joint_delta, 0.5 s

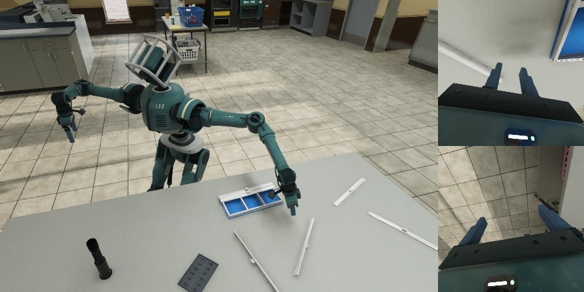R joints 108 72 -91 113 -79 102 -98, 391 -336 261, 0 0 -100, 64 77 0, 110. L joints 74 109 -106 63 -86 61 -103, 100 802 67, -14 22 -97, -86 -52 0, 38. Torso joints 355. Base. Camera 983 942 999, -70 -43 -57, -52 85 0

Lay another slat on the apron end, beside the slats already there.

R501499500501500500502500 L501499498497502499498500 B397566401
